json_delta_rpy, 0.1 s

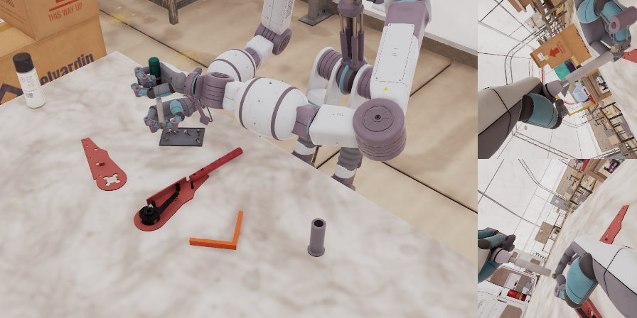R 591 -201 947, 69 72 10, 73 -68 -12, 0, tips 19 50 133, 28 66 136, 9 54 86. L 662 -227 1124, 88 -48 1, 48 87 -9, 0, tips 47 -77 128, 29 -51 80, 8 -50 80. Base. Camera 1337 900 1970, -52 -54 -66, -70 71 -3

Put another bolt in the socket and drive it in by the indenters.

{"right": {"thumb": {"thumb_x": -0.1, "thumb_y": -1.0, "thumb_z": 1.0}, "index": {"index_x": -0.5, "index_y": 1.4, "index_z": 1.0}}}
